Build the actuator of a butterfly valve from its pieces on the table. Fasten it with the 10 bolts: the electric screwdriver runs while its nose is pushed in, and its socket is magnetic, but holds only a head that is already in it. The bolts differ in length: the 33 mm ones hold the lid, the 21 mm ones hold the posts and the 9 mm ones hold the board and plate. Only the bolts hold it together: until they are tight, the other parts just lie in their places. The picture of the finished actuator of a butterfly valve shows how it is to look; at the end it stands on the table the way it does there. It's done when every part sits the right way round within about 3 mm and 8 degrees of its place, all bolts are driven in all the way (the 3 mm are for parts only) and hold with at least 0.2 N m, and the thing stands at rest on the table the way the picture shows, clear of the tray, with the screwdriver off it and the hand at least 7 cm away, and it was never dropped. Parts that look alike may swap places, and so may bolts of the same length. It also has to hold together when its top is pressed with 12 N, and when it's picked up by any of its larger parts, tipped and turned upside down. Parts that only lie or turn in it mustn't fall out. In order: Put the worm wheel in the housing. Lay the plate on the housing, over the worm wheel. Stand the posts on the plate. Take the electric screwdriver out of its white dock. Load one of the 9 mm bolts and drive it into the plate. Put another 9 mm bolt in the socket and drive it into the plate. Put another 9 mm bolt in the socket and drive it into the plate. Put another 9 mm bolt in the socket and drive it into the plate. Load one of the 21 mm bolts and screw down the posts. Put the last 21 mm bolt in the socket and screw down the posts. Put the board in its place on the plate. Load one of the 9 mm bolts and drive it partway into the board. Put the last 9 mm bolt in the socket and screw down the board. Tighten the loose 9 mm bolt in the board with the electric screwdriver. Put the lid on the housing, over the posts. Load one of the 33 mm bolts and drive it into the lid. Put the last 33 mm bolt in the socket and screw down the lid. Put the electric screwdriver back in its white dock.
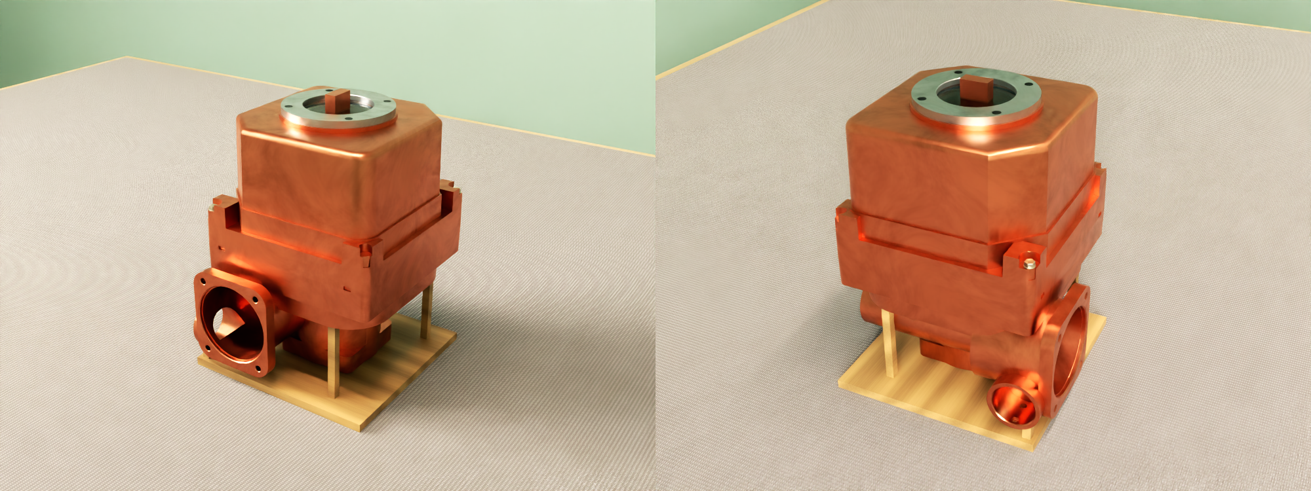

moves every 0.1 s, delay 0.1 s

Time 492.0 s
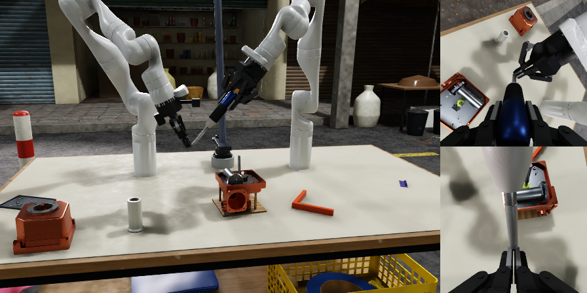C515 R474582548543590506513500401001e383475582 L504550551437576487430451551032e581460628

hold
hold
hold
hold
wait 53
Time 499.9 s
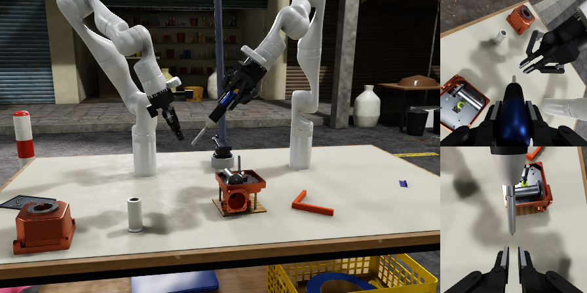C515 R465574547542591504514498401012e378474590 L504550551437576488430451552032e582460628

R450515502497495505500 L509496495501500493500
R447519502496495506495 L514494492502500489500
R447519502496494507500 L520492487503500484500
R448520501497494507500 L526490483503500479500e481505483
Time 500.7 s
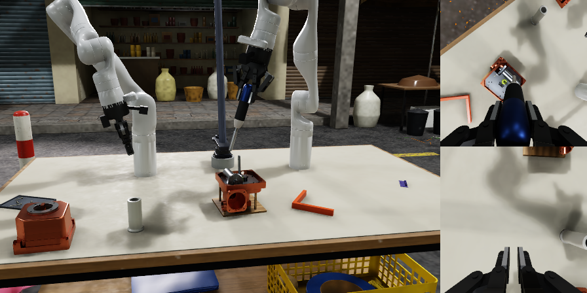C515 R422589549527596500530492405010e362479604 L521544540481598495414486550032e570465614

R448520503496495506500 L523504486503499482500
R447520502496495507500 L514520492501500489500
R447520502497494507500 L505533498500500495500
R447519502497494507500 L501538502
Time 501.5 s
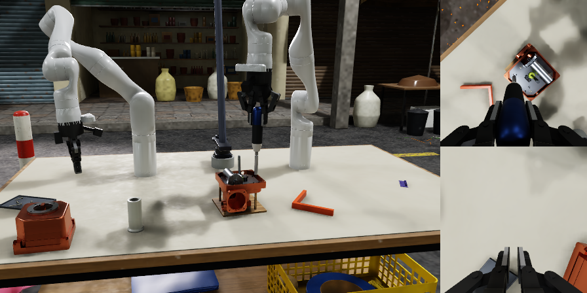C515 R377607551509599494547491412010e348488618 L527563537499600497413501548032e563469607

R445518502498495507500
R446519502498495507500e485516512
R447520502498494508500
R448520502498494508500
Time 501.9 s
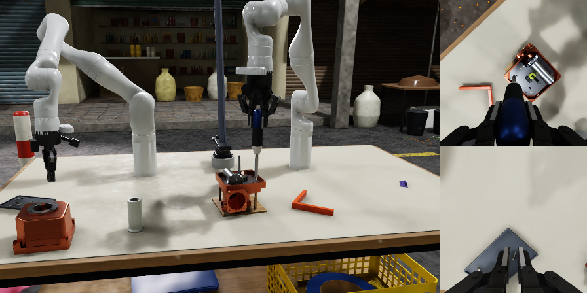C515 R354615553500600492555493417010e342495623 L527563537499600497413501548032e563469607

R449519501498494508500
R451518503498495507500e487517511
R457515502498496506500
R468511502498497505500
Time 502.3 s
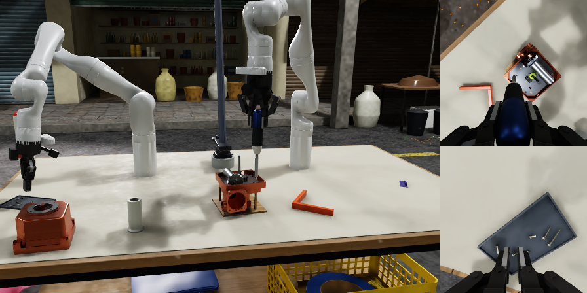C515 R335622554493599490562496421010e337501626 L527563537499600497413501548032e563469607

R481507500
R490503500500499502500
hold
R500499499
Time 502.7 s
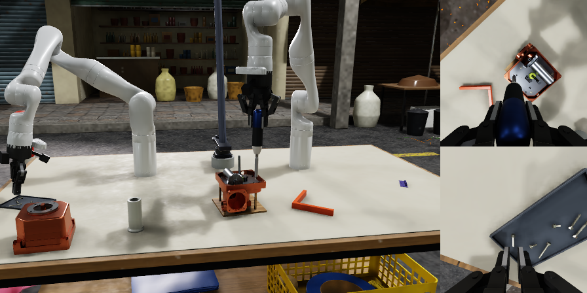C515 R328625554489599489564498423010e335504628 L527563537499600497413501548032e563469607

hold
hold
hold
hold
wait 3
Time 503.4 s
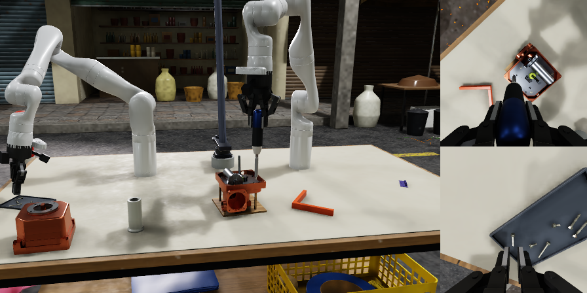C515 R328625554489599489564498423010e335504628 L527563537499600497413501548032e563469607

hold
hold
hold
hold
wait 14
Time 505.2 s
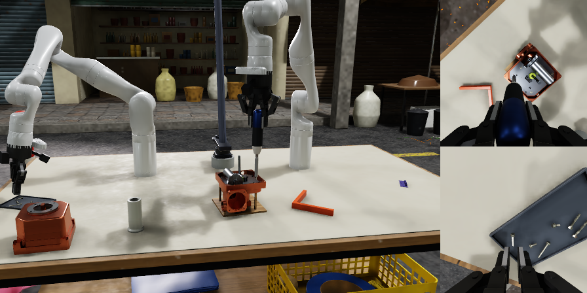C515 R328625554489599489564498423010e335504628 L527563537499600497413501548032e563469607

hold
hold
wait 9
L501501500
L502504500
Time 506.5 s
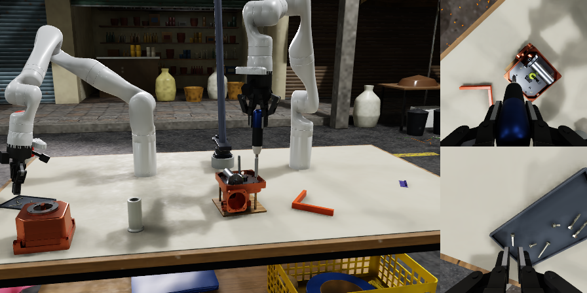C515 R328625554489599489564498423010e335504628 L527563537499600497413501548032e563469607

L502505500
L501505500
L500504499
L500505499
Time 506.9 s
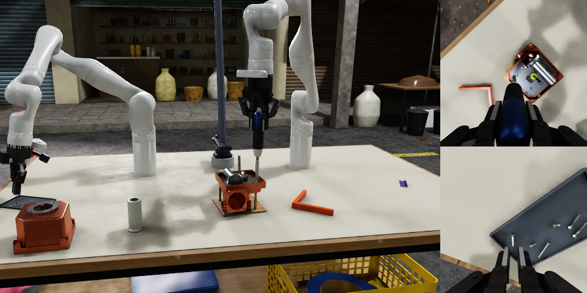C515 R328625554489599489564498423010e335504628 L528566537499600497413501548032e563469607

L500505500
L500505500
L500504500
L501503500
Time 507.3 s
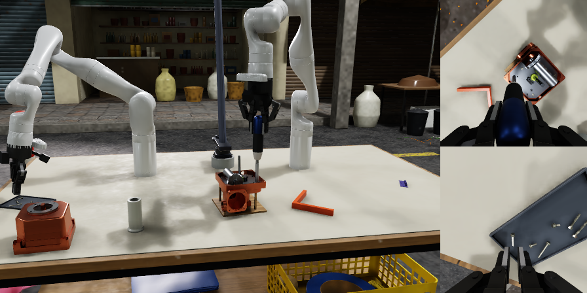C515 R328625554489599489564498423010e335504628 L528568537499600497413501548032e563470606

hold
L500499500
hold
hold
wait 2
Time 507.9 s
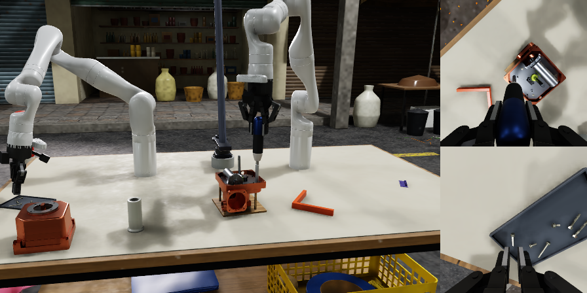C515 R328625554489599489564498423010e335504628 L528569537499600497413501548032e563470606

hold
hold
hold
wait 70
R500505501500499500500 L501501500
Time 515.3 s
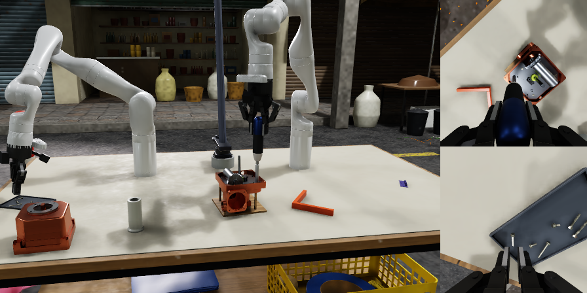C515 R328625554489599489564498423010e335504628 L528569537499600497413501548032e563470606

R501510501500498500500 L501503500
R501513501 L501505500
R500511500 L500506500500500499500
R500507500 L500506500
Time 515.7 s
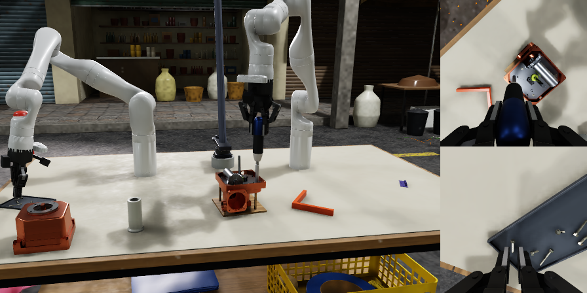C515 R328629554489599488565498424010e334506627 L528569537499600497413500548032e563470606

R501503500
hold
hold
hold
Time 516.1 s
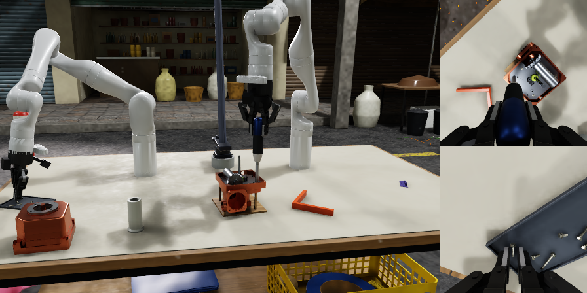C515 R328630555489599488565498424010e333507627 L528569537499600497413501549032e563470606

hold
hold
hold
hold
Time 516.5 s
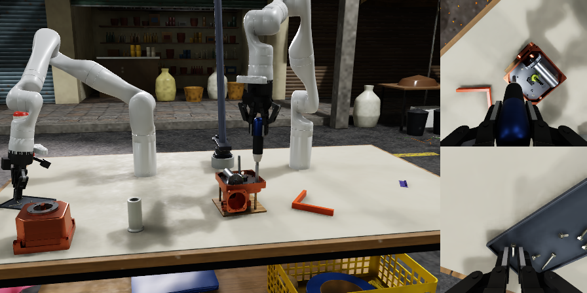C515 R328630555489599488565498424010e333507627 L528569537499600497413501549032e562470606

hold
hold
hold
L501505501
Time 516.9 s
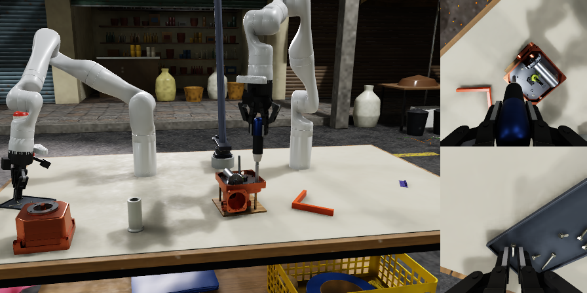C515 R328630555489599488565498424010e333507627 L528569537499600497413501549032e563470606

hold
hold
hold
L500505500
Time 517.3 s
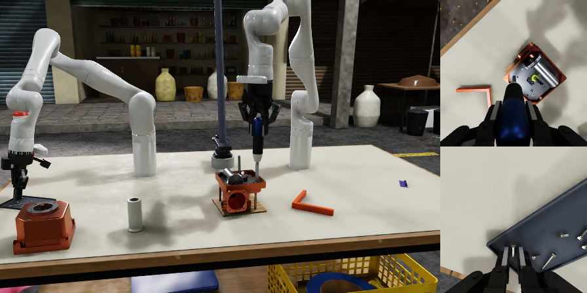C515 R328630555489599488565498424010e333507627 L528570537499600497413501549032e563470606

hold
hold
hold
hold
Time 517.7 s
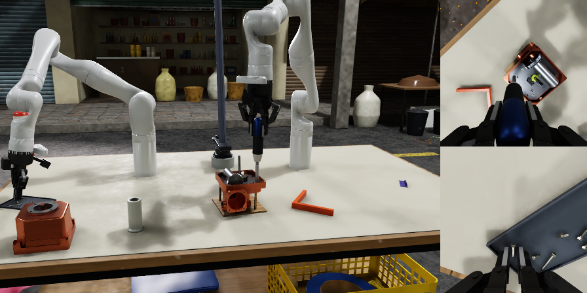C515 R328630555489599488565498424010e333507627 L528569537499600497413501548032e562470606

hold
hold
L500505500
hold
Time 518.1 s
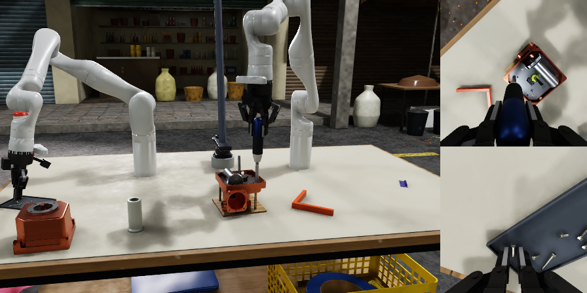C515 R328630555489599488565498424010e333507627 L528570537500600497413501548032e562470606

hold
hold
L501506501
hold
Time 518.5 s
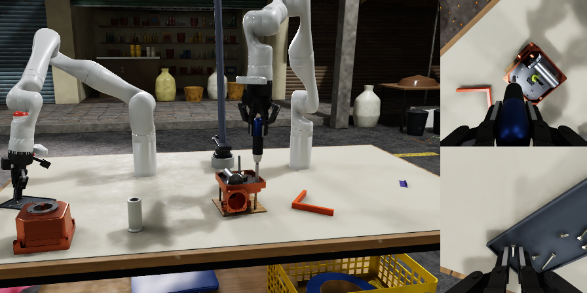C515 R328630555489599488565498424010e333507627 L528570537499600497413501548032e562470606

hold
hold
hold
L501505500
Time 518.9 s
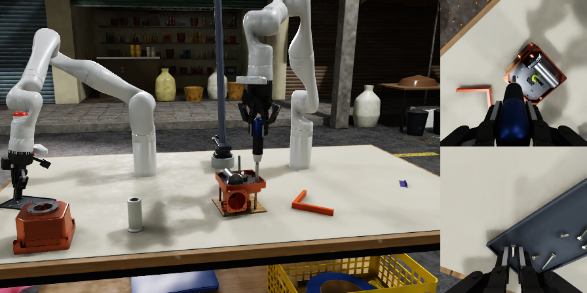C515 R328630555489599488565498424010e333507627 L528570537499600497413501548032e562470606

hold
hold
hold
hold
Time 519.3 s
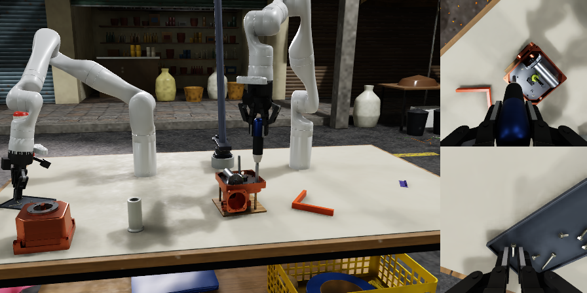C515 R328630555489599488565498424010e333507627 L528570537499600497413501548032e563470605

hold
hold
hold
hold
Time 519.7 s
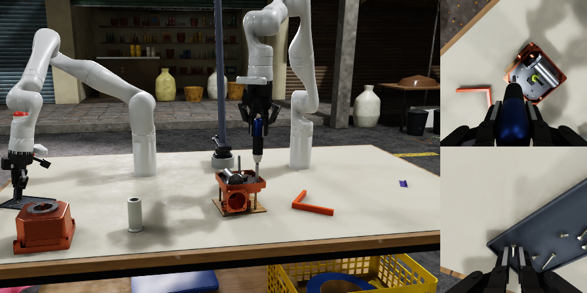C515 R328630555489599488565498424010e333507627 L528570537499600497413501549032e562470605

hold
L500505501
hold
hold
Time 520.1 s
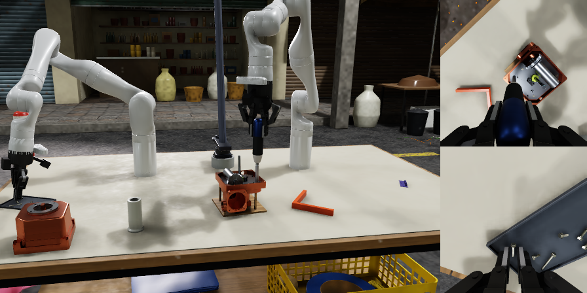C515 R328630555489599488565498424010e333507627 L528570537499600497412501548032e562470605

L501505501
hold
hold
hold
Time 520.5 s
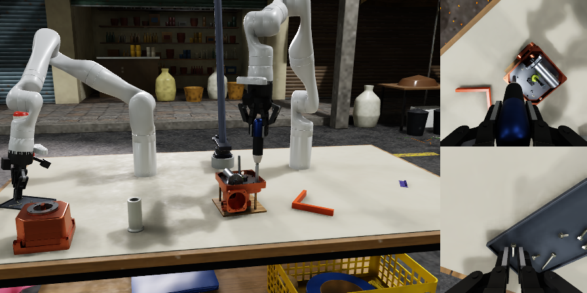C515 R328630555489599488565498424010e333507627 L528570537499600497412501548032e563470606

hold
hold
hold
hold
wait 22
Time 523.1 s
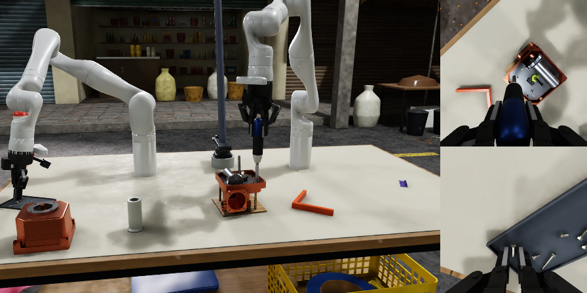C515 R328630555489599488565498424010e333507627 L528570537499600497413501548032e563470606

hold
hold
hold
hold
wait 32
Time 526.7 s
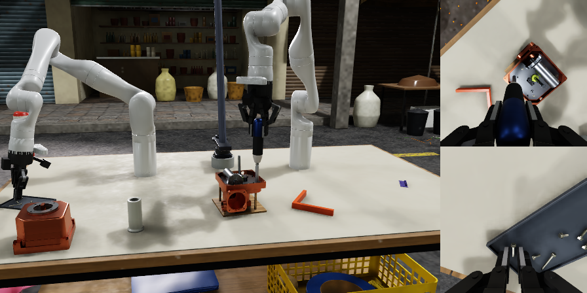C515 R328630555489599488565498424010e333507627 L528570537499600497413501548032e563470606

hold
hold
hold
hold
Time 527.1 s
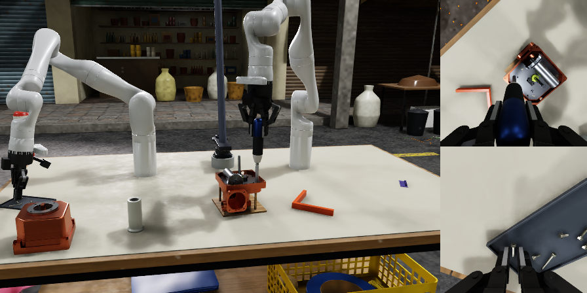C515 R328630555489599488565498424010e333507627 L528570537499600497413501548032e563470606

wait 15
R499501499
hold
hold
R500498500501500500497
hold
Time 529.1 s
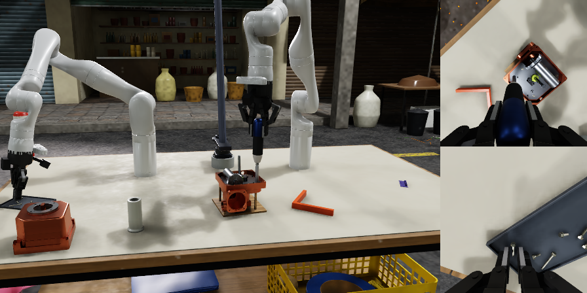C515 R328630554489599489565499424010e333507626 L528570537499600497413501548032e563470606

R500502499
R500503500500500500507
hold
hold
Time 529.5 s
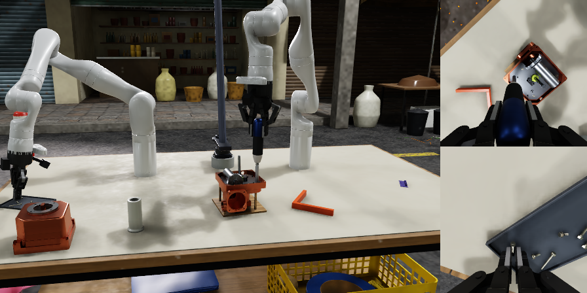C515 R328630554489599489565499424011e333507626 L528570537499600497413501548032e563470606

hold
hold
hold
hold
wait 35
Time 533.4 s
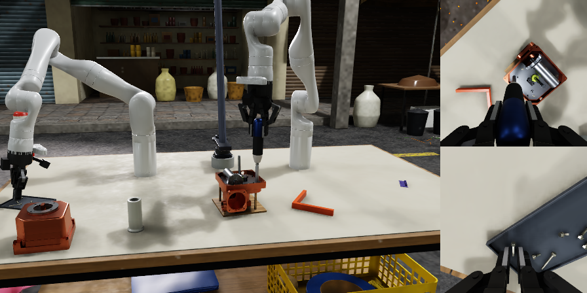C515 R328630554489599489565499424010e333507626 L528570537499600497413501548032e563470606

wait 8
R500501500500500500490
hold
hold
hold
R499501501
hold
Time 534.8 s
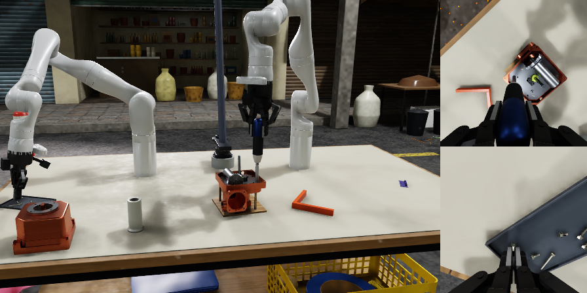C515 R328630554489599489566499425002e333507626 L528570537499600497413501549032e563470606

R499499501 L501503501
R500494501 L501498501
R504487500500501499500 L501490501
R515480499501502496500 L501478501
R529479498501503493500e507490502 L501465501
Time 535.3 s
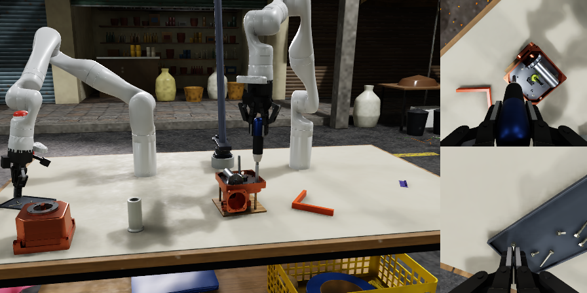C515 R329628554490599489565498424002e334505627 L528569537499600496413501548032e563470606

R542482497502504491500 L499462500
R550487497503505489500 L499465500
R554487496503505488500e501498491 L498464501500500501500
R554488497503505487500 L494467504500500504500
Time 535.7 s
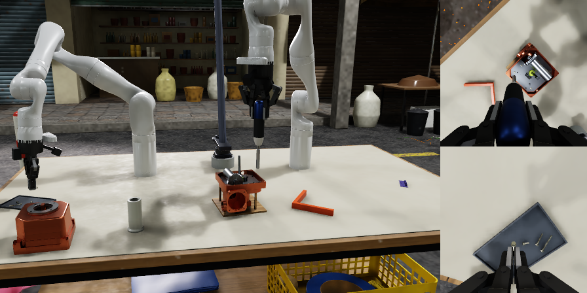C515 R348619553503600492559492420002e338500625 L528553537500600497413501548032e564468608

R552487496503505487500 L486480508498500511500
R551486496504505487500 L478495512497500518500
R550486497504504488500 L472503516496500522500
R550487497504504489500 L470505518496500524500
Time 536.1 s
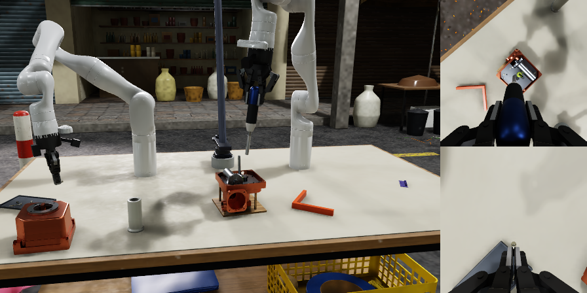C515 R367614552518598495552487415002e338500622 L523546540485599495413489549032e569465614

R552487498504505488500 L470505519496500525500
R554487498505505488500 L472505518496500525500
R554487497505505488500 L476503515496500521500e519495517
R554487496505505488500 L481503511497500517500
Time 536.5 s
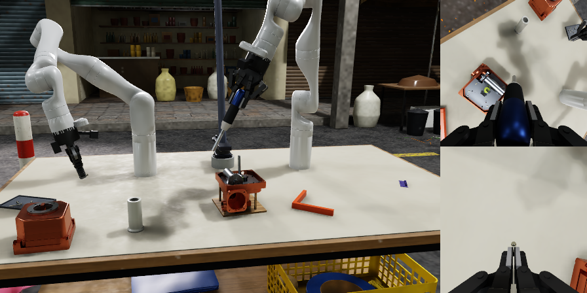C515 R392607550535594500542484411002e340499613 L509549549449585489423460551032e580460626

R553487497505505488500 L487502508498500512500
R554487497505504488500 L493501505499499507500
R553487497505504488500e496511479 L497499502
R552487497505505488500 L499499500500500501500
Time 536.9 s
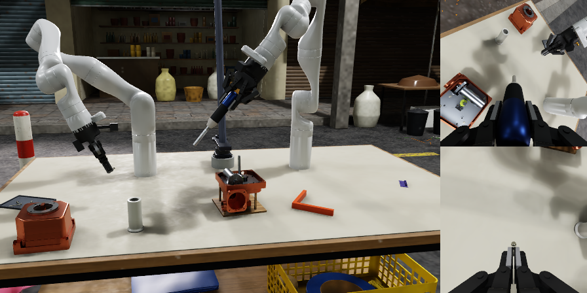C515 R414602549550587504533485407002e340501604 L504550552437577487430451551032e582460628

R552487497505505488500 L500499500
R552486497506504488500 L500500500500500501500
R551485497506504488500
R551485497506504488500
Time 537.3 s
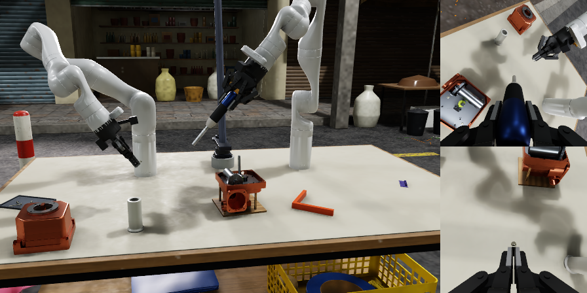C515 R436596547564577507525488404002e340505594 L504550552437576487430450551032e583460628

R552486497506504488500
R551487497506504489500
R547488497506504490500
R541489497505503490500 L500499500500500501500
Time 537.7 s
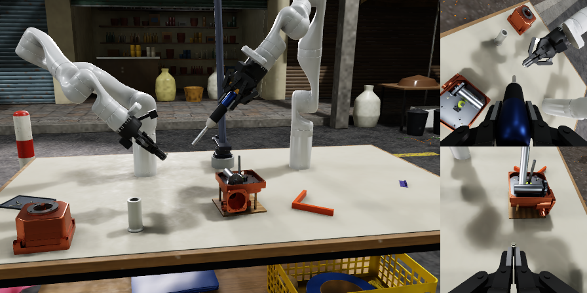C515 R458589546575565510518494402002e343509581 L504550552437576487430451551032e583460628

R530492498504502492500
R519495498503502495500
R509498498
R503500500
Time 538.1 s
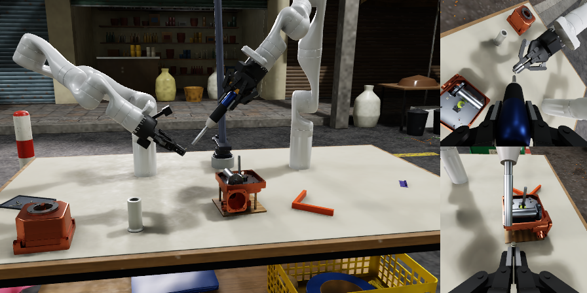C515 R469586545581557511515498401002e344513574 L504550552436576487430450551032e583460628

hold
R500500500
hold
hold
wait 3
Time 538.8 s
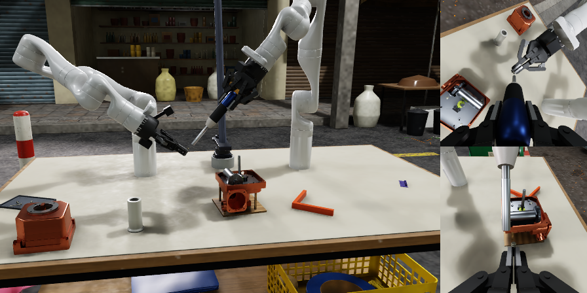C515 R470586545581557511514498401002e344513574 L504550552436576487430450551032e583460628

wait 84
R502498503
R505497506
R507496507
R506496507
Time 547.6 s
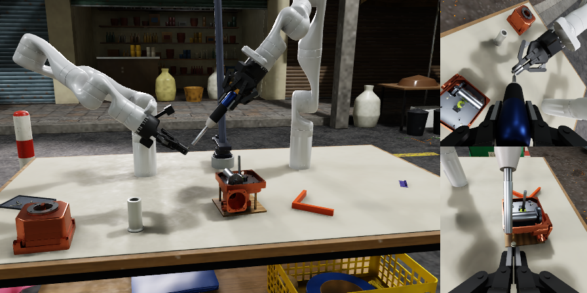C515 R470586546581557511514498401002e344512575 L504550552436576487430450551032e583460628

R504496505
R502495502
R502497500
R503500500
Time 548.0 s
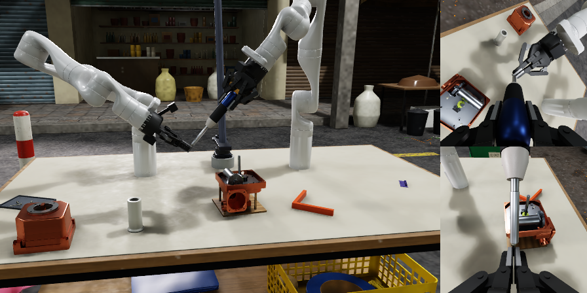C515 R472584548581557511514498401002e345510575 L504550552436576487430450551032e583460628

R503500501499499505500
R501498501498500512500
R501496500497500515500
R500496499497500515500 L500500500500499501500
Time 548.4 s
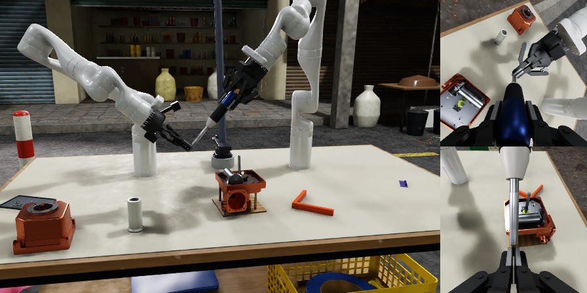C515 R473584548574566510515498401002e355497576 L504550552437576487430450551032e583460628

R500496500498500513500 L499500500507492502500e495500501
R500497500498500512500 L499500499514483503500
R500498500499500510500 L499501499518478503500e487500503
R501498500499500506500 L499500500518477503500e485500505
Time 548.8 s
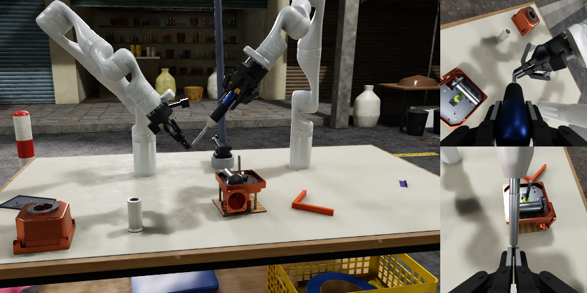C515 R473583548560580507515498401002e370483580 L504550552437576487425443532032e580460629

L499500500519477503500e486500504
L499500500519477503500e487500504
L499500500518477503500e486501503
L499500500518477504500e486501504
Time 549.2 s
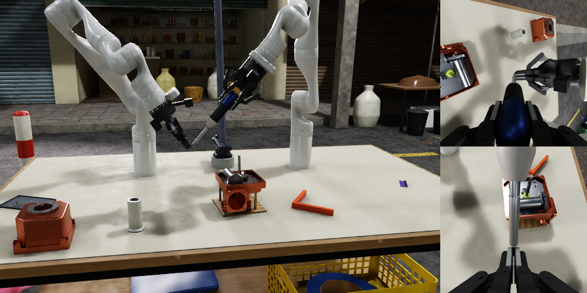C515 R473583548557582507515498401002e371481580 L504550552438577488423437489032e574460631

L499499499519477503500e485501503
L499499499519477503500e484502502
L499499500518478503500e484502503
R501499500 L499499500512484503500
